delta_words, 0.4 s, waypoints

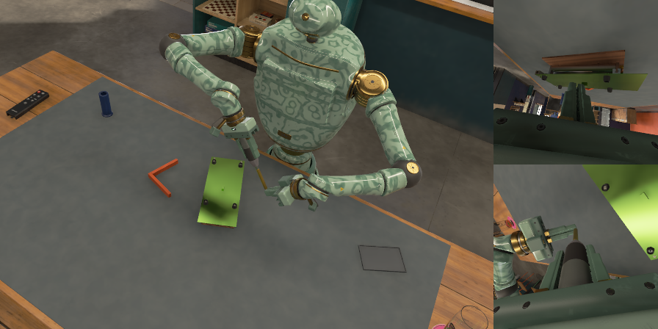R 100 909 934, 46 83 -31, -67 55 50, 33. L 174 1028 881, -60 67 44, -59 0 -80, 2. Base. Camera 1930, 7 71 70, 100 -9 0

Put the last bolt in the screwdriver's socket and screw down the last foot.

R right 1 tipaway 4 cw 8 tipright 3 close 10 L up 1 tipaway 0 close 2
